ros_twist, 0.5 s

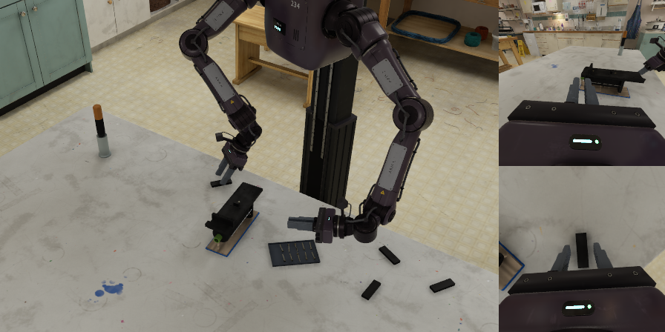R 349 -68 31, 47 -17 -87, -34 -94 0, 44. L 414 368 167, 63 -77 -10, -77 -63 -10, 10. Base. Camera 1302 1258 1332, -50 -62 -61, -78 62 1

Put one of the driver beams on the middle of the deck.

right_twist: {linear: {x: -0.001, y: 0.000, z: -0.025}, angular: {x: 0.00, y: 0.00, z: 0.00}}
right_gripper: {position: 0.044}
left_twist: {linear: {x: 0.000, y: 0.000, z: 0.000}, angular: {x: 0.00, y: 0.00, z: 0.00}}
left_gripper: {position: 0.010}
cmd_vel: {linear: {x: 0.000, y: 0.000}, angular: {z: 0.000}}
